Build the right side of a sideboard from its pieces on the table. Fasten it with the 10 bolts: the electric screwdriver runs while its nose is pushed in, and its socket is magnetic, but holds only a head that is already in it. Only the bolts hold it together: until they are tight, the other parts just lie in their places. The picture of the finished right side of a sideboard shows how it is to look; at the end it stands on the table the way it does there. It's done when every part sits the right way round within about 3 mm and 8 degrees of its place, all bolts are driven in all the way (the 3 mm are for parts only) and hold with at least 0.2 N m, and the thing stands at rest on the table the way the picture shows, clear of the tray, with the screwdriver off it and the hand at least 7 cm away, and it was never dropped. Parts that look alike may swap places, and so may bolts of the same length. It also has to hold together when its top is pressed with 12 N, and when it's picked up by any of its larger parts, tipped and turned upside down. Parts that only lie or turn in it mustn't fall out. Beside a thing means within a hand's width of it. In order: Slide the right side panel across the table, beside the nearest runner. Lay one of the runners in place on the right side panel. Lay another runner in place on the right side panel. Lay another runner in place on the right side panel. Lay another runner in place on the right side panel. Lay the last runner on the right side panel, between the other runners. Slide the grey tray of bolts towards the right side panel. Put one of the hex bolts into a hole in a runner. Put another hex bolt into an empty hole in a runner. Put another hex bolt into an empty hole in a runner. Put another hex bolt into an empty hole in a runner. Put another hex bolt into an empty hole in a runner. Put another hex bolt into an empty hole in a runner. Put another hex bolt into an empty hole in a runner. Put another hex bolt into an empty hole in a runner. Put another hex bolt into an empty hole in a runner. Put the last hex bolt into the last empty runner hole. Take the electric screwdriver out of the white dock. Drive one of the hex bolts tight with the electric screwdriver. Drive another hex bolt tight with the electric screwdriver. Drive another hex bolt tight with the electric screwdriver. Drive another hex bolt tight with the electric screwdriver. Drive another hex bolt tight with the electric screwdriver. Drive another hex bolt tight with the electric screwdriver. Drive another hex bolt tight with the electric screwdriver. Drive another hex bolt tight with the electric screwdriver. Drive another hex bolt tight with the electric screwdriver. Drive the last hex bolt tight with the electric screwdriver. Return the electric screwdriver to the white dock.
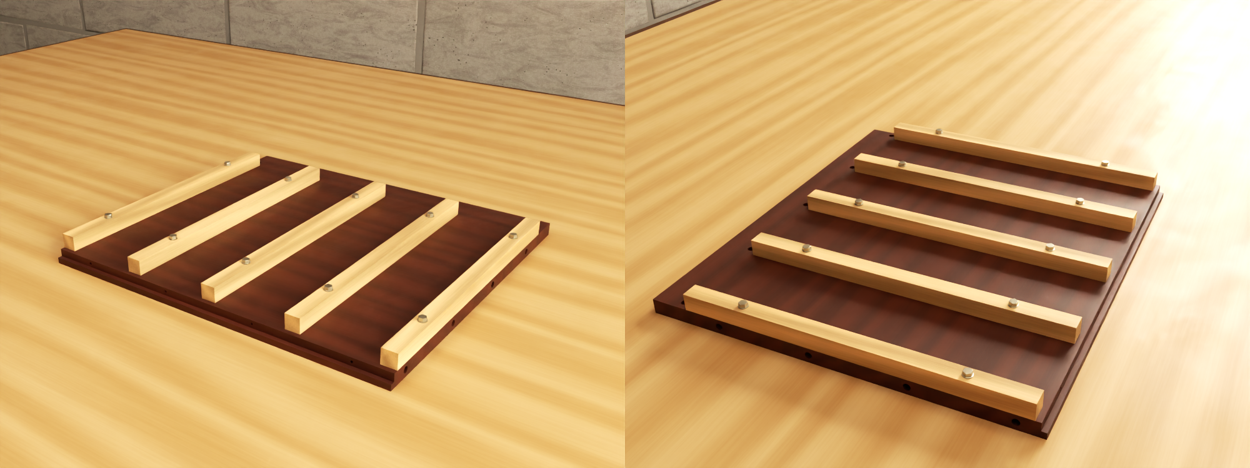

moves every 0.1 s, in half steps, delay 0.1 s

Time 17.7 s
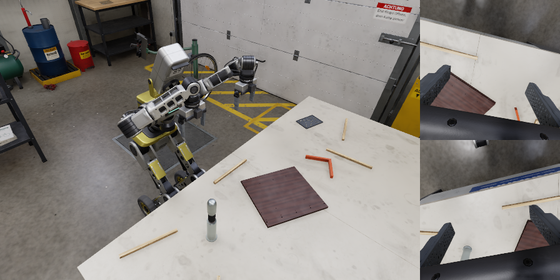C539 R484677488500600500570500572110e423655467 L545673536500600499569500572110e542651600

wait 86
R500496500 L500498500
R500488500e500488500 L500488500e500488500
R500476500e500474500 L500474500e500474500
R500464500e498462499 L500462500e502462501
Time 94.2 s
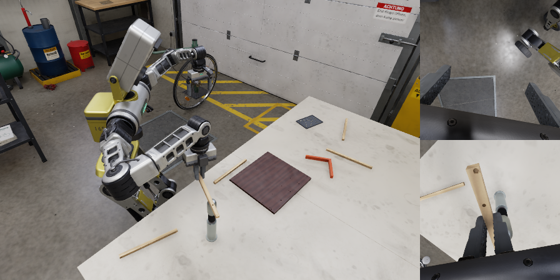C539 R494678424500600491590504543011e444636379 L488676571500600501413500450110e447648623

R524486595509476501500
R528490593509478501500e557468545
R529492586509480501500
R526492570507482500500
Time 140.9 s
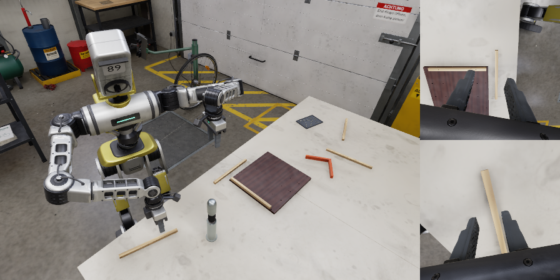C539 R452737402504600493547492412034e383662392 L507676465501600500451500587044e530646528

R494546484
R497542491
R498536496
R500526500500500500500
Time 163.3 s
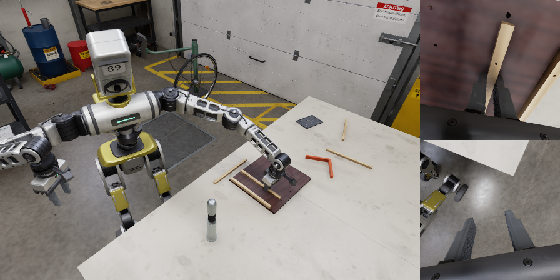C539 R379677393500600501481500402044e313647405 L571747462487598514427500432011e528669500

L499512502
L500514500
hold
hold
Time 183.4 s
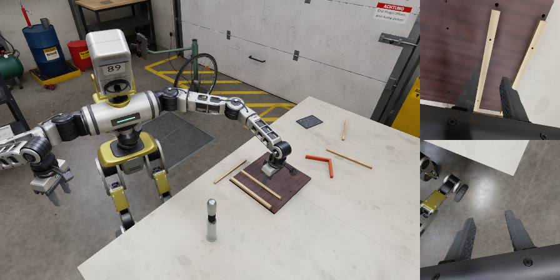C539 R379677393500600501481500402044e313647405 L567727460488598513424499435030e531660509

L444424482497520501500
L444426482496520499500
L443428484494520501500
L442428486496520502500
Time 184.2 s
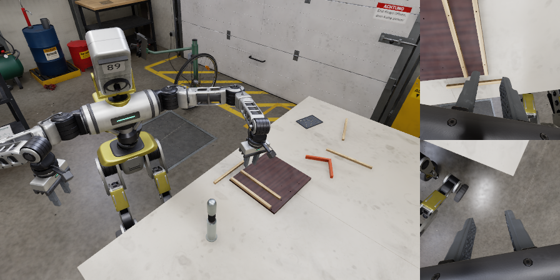C539 R379677393500600501481500402044e313646405 L541693452493599509407497464030e531648517

L426446475496524499500
L424452474496528499500
L421460474496532499500e494478472
L419468473494534498500
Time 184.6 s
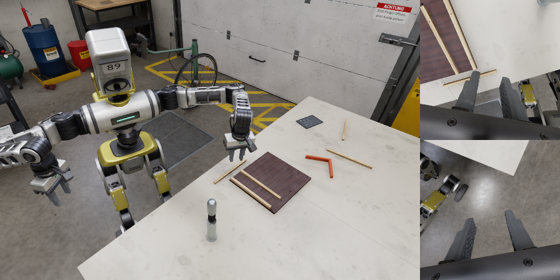C539 R379677393500600501481500402044e313646405 L527683448496600507402497481030e531646514

L416472475494536498500
L413476476494536498500
L414484477495534497500
L421490479497530498500
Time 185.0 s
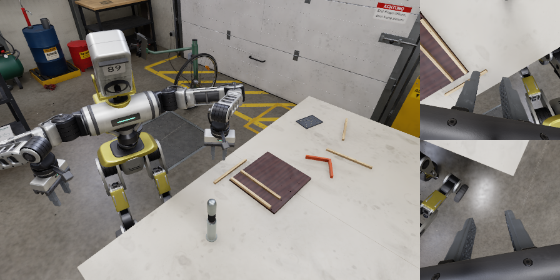C539 R379677393500600500481500402044e313647405 L509676442499600503400499508030e530642506

L437494483497524498500
L458498487498516499500
L477500492499508502500
hold
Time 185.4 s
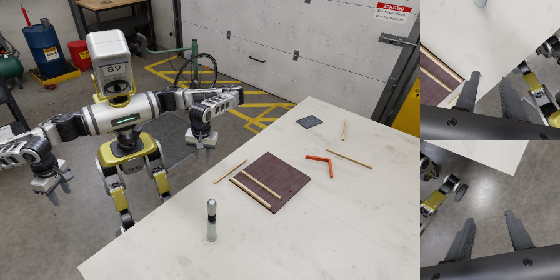C539 R379677393500600501481500402044e313647405 L495675438502600501403501526030e527639498

hold
L500500500500500500500
L500500500
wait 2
R499500502 B500500497
R494500501 L496500495500502500500 B500500490
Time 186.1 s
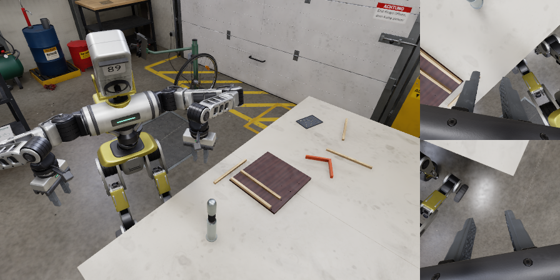C539 R379677393500600501481500402044e313647405 L493675437501600501404501527030e527639497

R484500502500504500500 L492500487500504500500 B500500482
R478500505500506500500 L486500481500506500500 B500500474
R476500508500506500500 L482500481500508500500 B500500467
R475500510500506500500 L482500481500508500500 B500500459
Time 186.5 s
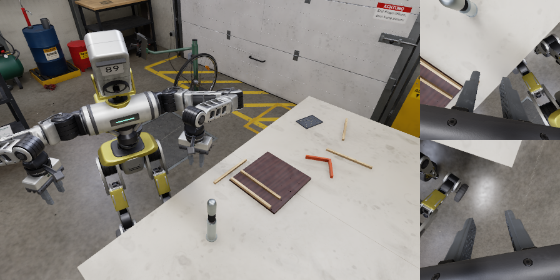C539 R371677395500600501474500403044e306648412 L489675430501600501406501534030e526639488

R475500510500508500500 L482500481500506500500 B500500452
R476500511500508500500 L481500482498506499500 B500500446
R479500510500506500500 L482500483498506499500 B500500440
R481500511500506500500 L483500486500506500500 B500500434
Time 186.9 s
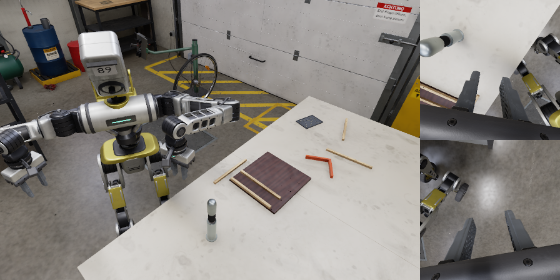C539 R348677405500600500453500412044e287649438 L471675413501600500416501555030e517638459

R482500510 L483500489500506500500 B500500430
R486500510500504500500 L484500492500504500500e489492491 B500500426
R489500509500504500500 L487500494500504500500 B500500423
R492500509500504500500 L489500495 B500500421
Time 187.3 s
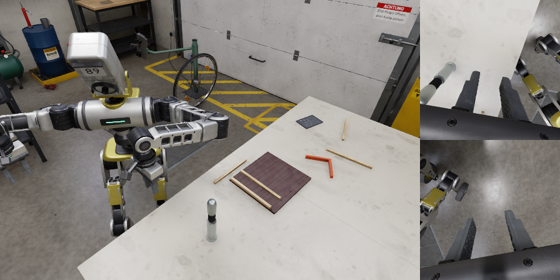C539 R326677422500600500432500426044e275650470 L446675398502600500433501574030e502637433

R493500507 L491500496500502500500 B500500419
R496500507500502500500 L492500497 B500500418
R497500505 L496500499500502500500 B500500418
B500500419
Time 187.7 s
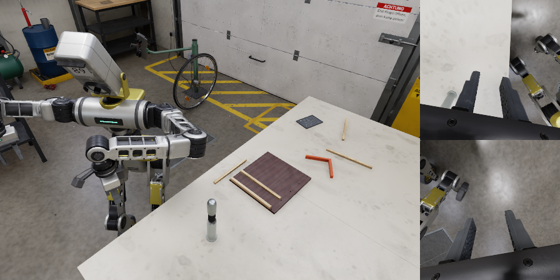C539 R309677442500600500417500444044e271650496 L421675391502600500452501588030e486637415

B500500421
R502500497 L504500501499498502500 B500500423
R503500492500498500500 L507500500 B500500427
R504500491 L510500499500498500500 B500500431
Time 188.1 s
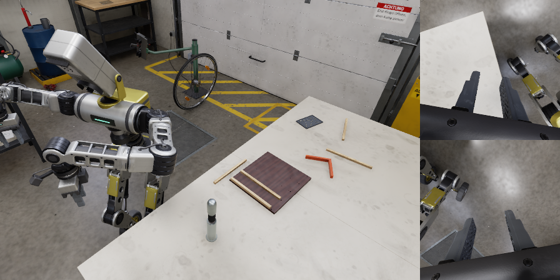C539 R298677466500600500406500466044e274650528 L394675390501600500474501597030e463637397

R503500488502496501500 L513500499500496500500 B500500435
R503500485 L514500497500496500500 B500500440
R504500483500496500500 L517500497500496500500 B500500447
R503500481500494500500 L519500496500496500500 B500500453
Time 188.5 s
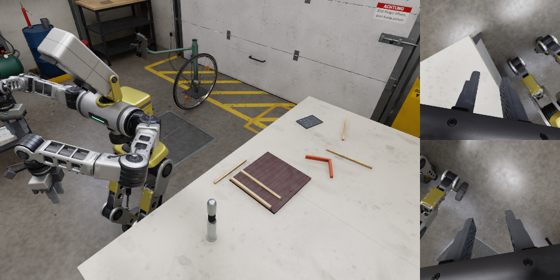C539 R293677485500600501401500483044e281650550 L374675393501600499492501600030e444638387

R502500479500494500500 L522500493500494500500 B500500460
R503500478500494500500 L522500493500494500500 B500500467
R502500475500494500500 L523500491500494500500 B500500475
R502500475500494500500 L525500490500494500500 B500500483
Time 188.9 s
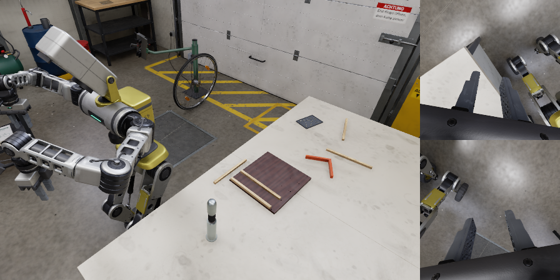C539 R292677494500600500400500491044e286649561 L365675396501600499501501600030e433638382

R502500472500494500500 L525500490500492500500 B500500491
R502500472500492500500 L525500490500492500500
R501500477500494500500 L523500491500494500500
R501500484500496500500 L516500494500496500500
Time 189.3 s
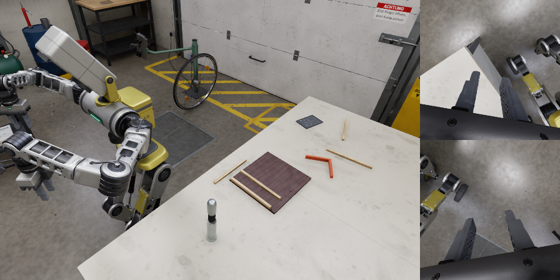C539 R293677492500600501401500489044e284648557 L368675395501600499498501600030e436639381

R501500491 L508500498
hold
hold
hold
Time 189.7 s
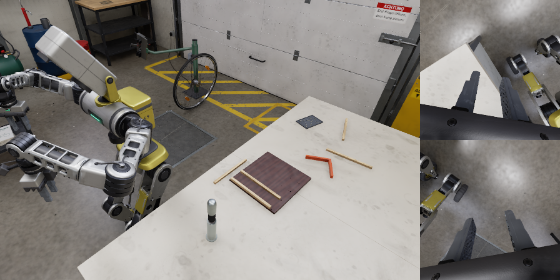C539 R293677490500600501401500488044e284648556 L370675394501600499497501600030e438639381

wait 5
B499500500
B495500500
B490500500
B484500499
B478500499
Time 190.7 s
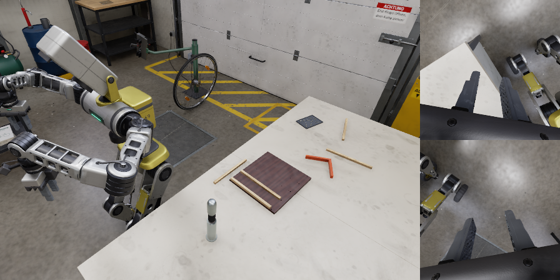C539 R294677491500600501401500488044e285648558 L371675396501600499497501600030e439639382

B473500499
B468500499
B463500499
R501500503 L499500502 B459500499
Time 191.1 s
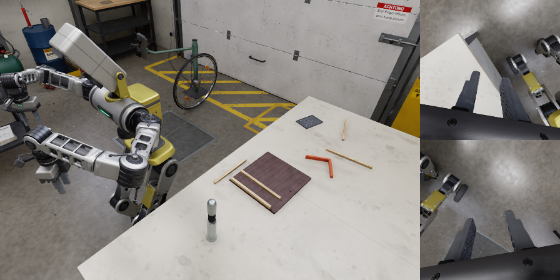C539 R302677500500600501401500488044e293648567 L378675404501600499497501600030e446639390

B455500498
B450500498
B446500498
B443500498
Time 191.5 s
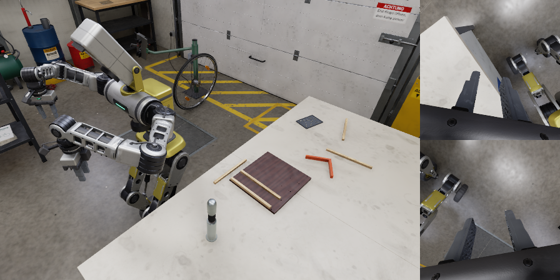C539 R315677515500600501401500488044e307648582 L391675419501600499497501600030e459639405

B440500498
B437500498
B434500498
B431500498
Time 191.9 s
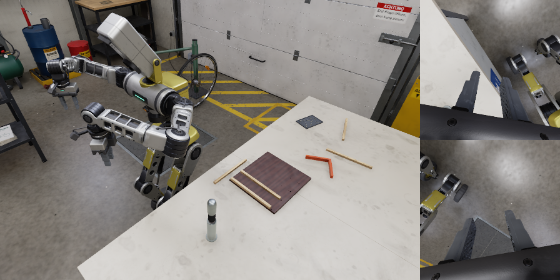C539 R336677538500600501401500489044e331648607 L411675441501600499498501600030e481639429

B429500498
B428501498
B428501497
L498500499 B427500497
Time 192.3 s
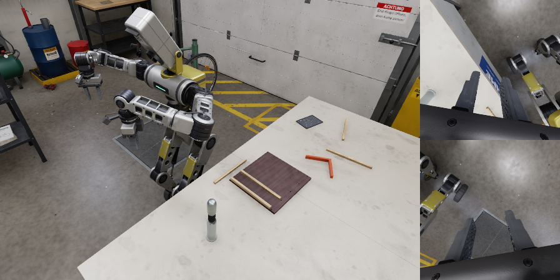C539 R355677558500600501401500490044e347648625 L430675461501600499499501600030e497639446

R499500502 L497500501 B427500498
B427500498
B427500497
B428500497
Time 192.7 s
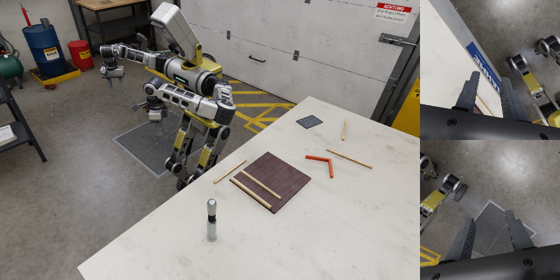C539 R377677582500600501400500490044e370648649 L451675485501600499499501600030e518639469

B430500498
B432500498
L501500498 B434500498
B436500498
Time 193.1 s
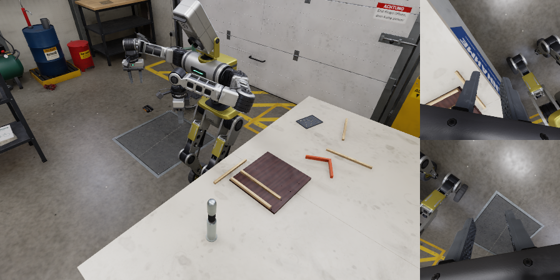C539 R399677605500600501400500491044e393648672 L472675507501600499500501600030e539639491

B439500498
R501500498 B442501498
B446501498
B450500498
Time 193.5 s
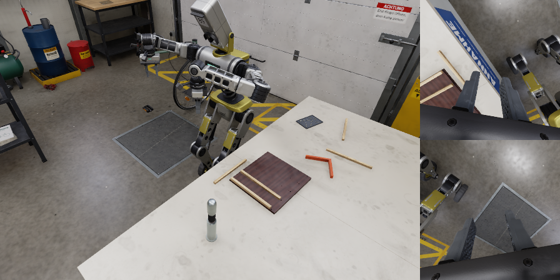C539 R418677625500600500400500492044e412648692 L491675527501600499501501600030e558639510

B454500498
R497500501 B459500499
R498500499 B463500499
B468500499
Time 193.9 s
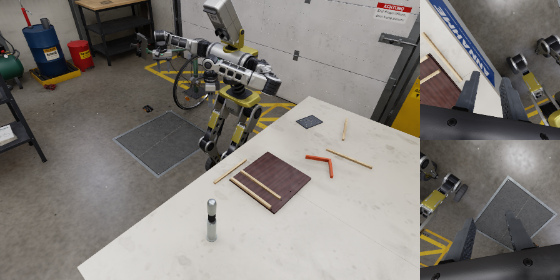C539 R434677642500600500400500492044e430648710 L506675542501600499501501600030e574639527

L500500500 B473500499
B479500499
B484500499
R499500497 B489500500
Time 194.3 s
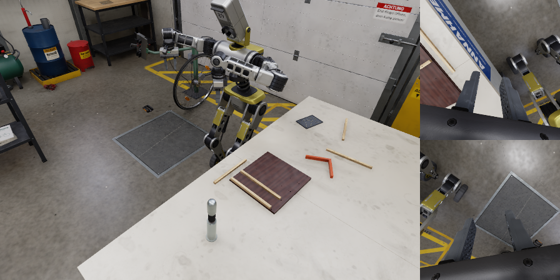C539 R441677649500600500400500493044e436648716 L513675550501600499502501600030e580639532

L501500498 B494500500
R499500497 B499500502
R500502493500498500500 L505500496500498500500 B500500509
R500502486500496500500 L513502494500496500500 B500500518
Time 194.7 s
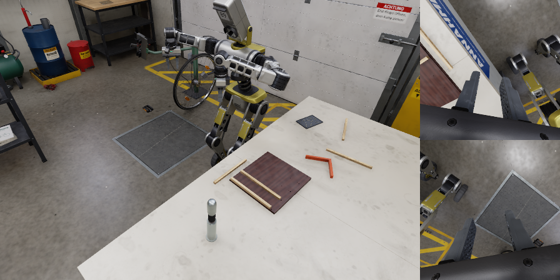C539 R444677651500600500400500492044e438648717 L516675552501600499502501600030e583639534

R503500478500494500500 L524500492500494500500 B500500526
R503498473500494500500 L527500492500494500500 B500500535
R503500471500492500500 L525500490500492500500 B500500543
R504500472500492500500 L528500494500492500500 B500500550
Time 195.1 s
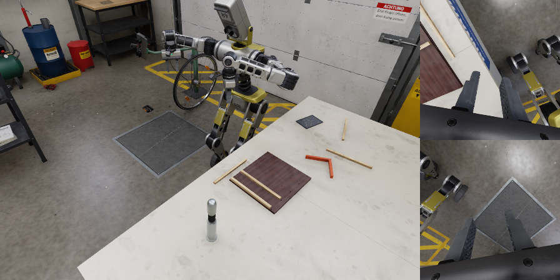C539 R445677638500600500402500481044e432647704 L528675548501600499490501599030e596640537

R506500473500494500500 L527500496500494500500 B500500556
R507500476500494500500 L524500497500494500500 B499500563
R509500479500494500500 L523500498500494500500 B499500568
R509500482500494500500 L523498501500494500500 B500500573
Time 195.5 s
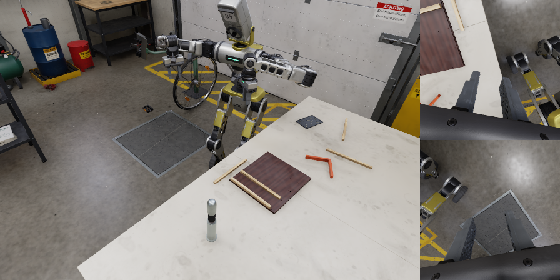C539 R451677614500600501409501460044e425647676 L552675545501600499468501595030e621641548

R508500484 L518500502 B500500576
R506500487500496500500 L513500502500496500500 B500500579
R506500492 L511500502 B500500580
R504500493499498502500 L509500501500498500500 B500500581
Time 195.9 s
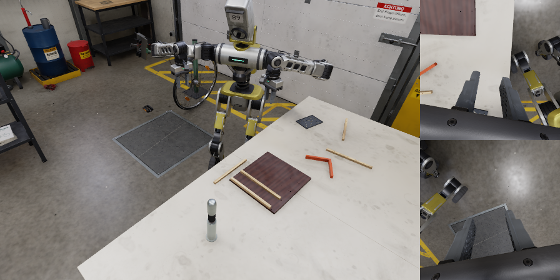C539 R466677589500600501422501437044e425646642 L582675549501600499444501583030e648642569

L504500501 B500500581
L502500501 B500500580
R499500502 B500500577
R497500505 L494500498 B500500574
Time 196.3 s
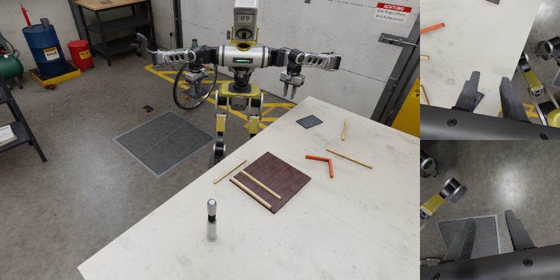C539 R486677569499600501441500419044e433646610 L609675560501600500425501566030e667642596

R494500506500502500500 L492500494500502500500 B500500570
R489500505500504500500 L490500493 B500500566
R486500507500504500500 L489500491500504500500 B500500560
R485500509500504500500 L486500488501506498500 B500500553
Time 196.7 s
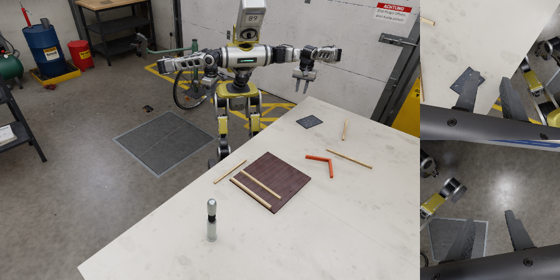C539 R507677556499600500460500408044e447646582 L629675574501600500412501547030e678642625

R482500510500506500500 L483500486501506498500 B500500546
R477500509501506498500 L482500483500506500500 B500500539
R475500510501506498500 L482500483500506500500 B500500530
R475500510500508500500 L481500482500506500500 B500500522
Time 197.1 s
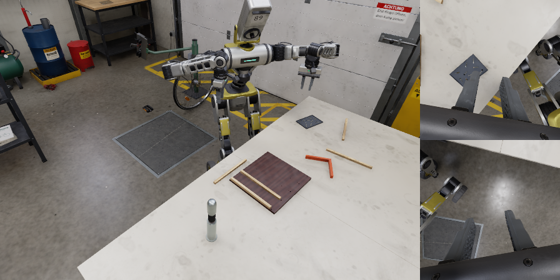C539 R516677552499600501469500405044e453647574 L635675581502600500408501540030e679641634

R475500510500508500500 L480500480500508500500 B500500513
R473500511500508500500 L481500478500508500500
R475500510500506500500 L480500480500508500500
R480500508500504500500 L484500485
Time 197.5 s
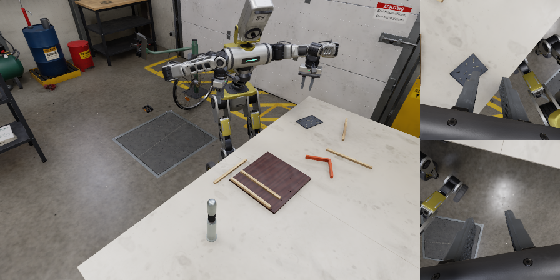C539 R515677553500600501467501406044e452648574 L635675580502600500409501541030e677640634

R489500505500504500500 L491500492500502500500
hold
R500500500
hold
